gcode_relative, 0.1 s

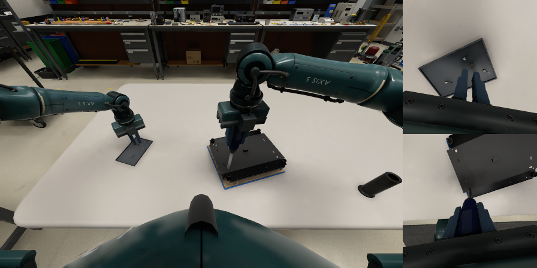R 390 -98 978, -1 0 -100, 17 -99 0, 29. L 547 295 800, 0 0 -100, 57 -82 0, 10. Base. Head 0 45. Camera 111 0 1283, 71 0 -71, 0 -100 0

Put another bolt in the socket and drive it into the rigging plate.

T1 G91 G1 X0.3 Y0.0 Z-1.2 A0.0 B0.0 C0.0 S0.2
